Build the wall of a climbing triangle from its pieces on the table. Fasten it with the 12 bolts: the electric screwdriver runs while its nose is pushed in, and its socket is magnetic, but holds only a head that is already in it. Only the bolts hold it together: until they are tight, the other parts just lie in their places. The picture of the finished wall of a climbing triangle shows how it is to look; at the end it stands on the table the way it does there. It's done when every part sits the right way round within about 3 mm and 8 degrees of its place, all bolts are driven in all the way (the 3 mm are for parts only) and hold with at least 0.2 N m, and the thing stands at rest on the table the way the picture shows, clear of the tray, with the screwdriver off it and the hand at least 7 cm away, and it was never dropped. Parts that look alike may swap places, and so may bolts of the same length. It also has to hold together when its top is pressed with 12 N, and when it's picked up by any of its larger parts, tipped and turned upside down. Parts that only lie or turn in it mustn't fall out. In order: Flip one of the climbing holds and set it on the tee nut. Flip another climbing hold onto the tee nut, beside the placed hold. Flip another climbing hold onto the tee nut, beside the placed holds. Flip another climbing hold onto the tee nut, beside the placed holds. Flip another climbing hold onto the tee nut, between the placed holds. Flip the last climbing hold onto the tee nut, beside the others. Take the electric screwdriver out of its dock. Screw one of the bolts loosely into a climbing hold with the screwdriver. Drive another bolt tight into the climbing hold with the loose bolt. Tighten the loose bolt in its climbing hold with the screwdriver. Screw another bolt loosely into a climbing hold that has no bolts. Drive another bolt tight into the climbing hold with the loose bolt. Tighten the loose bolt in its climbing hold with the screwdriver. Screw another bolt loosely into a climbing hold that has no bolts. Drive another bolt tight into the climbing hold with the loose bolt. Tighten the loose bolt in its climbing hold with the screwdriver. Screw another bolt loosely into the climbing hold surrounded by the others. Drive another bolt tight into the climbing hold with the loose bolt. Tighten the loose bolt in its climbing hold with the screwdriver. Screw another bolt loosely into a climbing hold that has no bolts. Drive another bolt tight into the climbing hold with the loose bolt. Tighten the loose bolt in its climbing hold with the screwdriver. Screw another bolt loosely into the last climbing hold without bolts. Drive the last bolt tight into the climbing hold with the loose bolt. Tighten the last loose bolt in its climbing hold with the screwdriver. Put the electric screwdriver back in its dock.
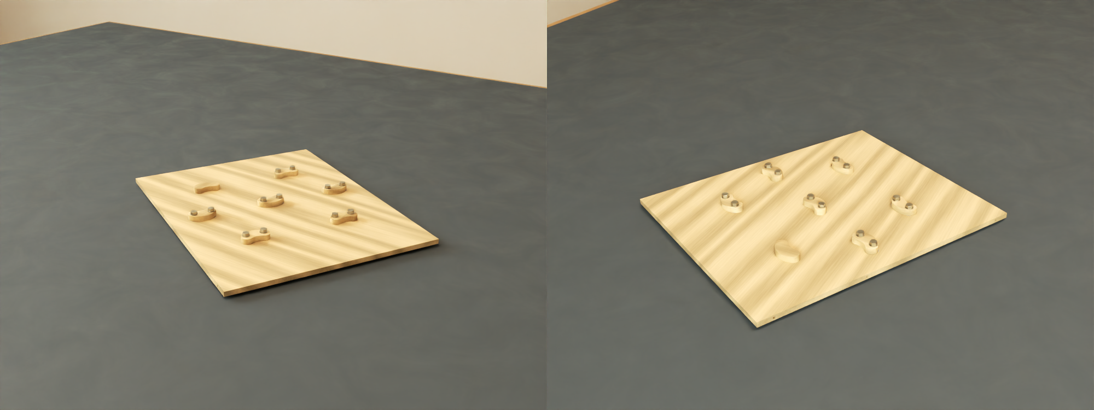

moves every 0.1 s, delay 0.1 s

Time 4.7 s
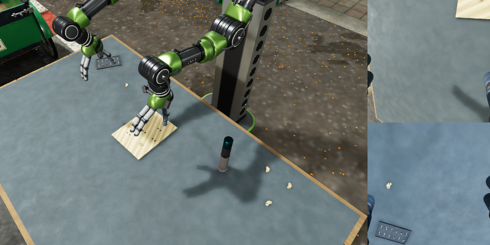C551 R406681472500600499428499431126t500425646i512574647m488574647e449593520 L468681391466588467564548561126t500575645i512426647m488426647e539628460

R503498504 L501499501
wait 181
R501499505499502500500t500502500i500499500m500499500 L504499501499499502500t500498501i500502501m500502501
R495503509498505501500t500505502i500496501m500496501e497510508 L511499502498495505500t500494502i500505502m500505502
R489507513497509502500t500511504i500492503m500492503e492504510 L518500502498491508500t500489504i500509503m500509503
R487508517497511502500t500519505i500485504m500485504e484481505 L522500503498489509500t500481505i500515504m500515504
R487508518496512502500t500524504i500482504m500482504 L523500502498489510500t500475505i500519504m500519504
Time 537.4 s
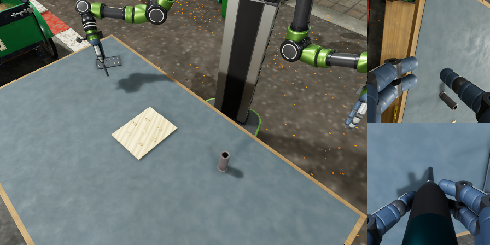C551 R390705527510599490471512595021t500480645i512519646m488517646e466654550 L651681394468584455449445434026t500522646i512479647m488479647e623668493

R472508560505495507500
R473508557505495507500
R475507552505495506500
R479505542504496505500
R485503531503497504500
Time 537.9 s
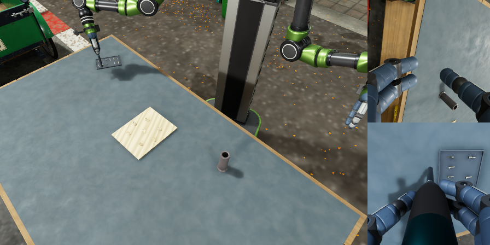C551 R379709549502600497464504593021t500480645i512519646m488517646e457648558 L651681394468584455449445434026t500522646i512479647m488479647e623668493

R492501519
hold
hold
hold
R501498501
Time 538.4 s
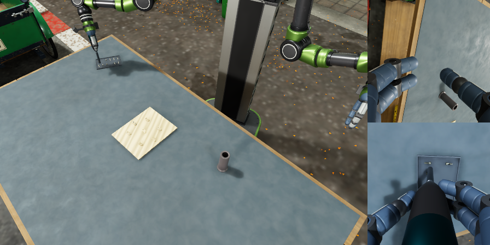C551 R375711557499600499461500592021t500480645i512519646m488517646e453644561 L651681394469584455449445434026t500522646i512479647m488479647e623668493

hold
hold
hold
hold
hold
Ri500481492
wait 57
R497501499
R494504498500500499500
R492507497
R494508497500501499500
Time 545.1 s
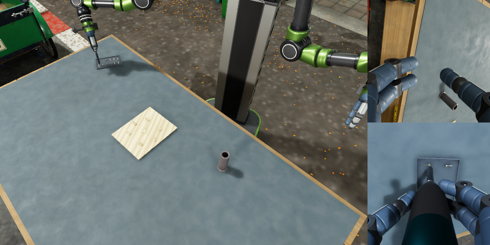C551 R373712557499600499461500592021t500480645i512519646m488517646e452643561 L651681394469584455449445434026t500522646i512479647m488479647e623668493

R498506498500509500500
R502504498500520500500
R504501497500533500500
R506500496500544500500
R507500494500551500500
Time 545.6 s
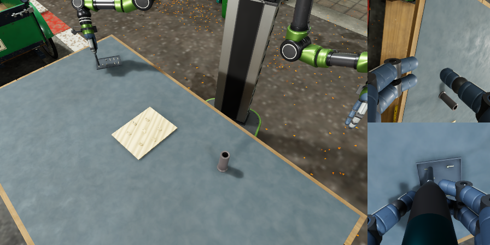C551 R372714556500600500482500598021t500480645i512519646m488517646e452643561 L651681394469584455449445434026t500522646i512479647m488479647e623668493

R506500493500554500500
R505500492499555501500
R504500492499556501500
R503500492499553501500
R502500492499549501500
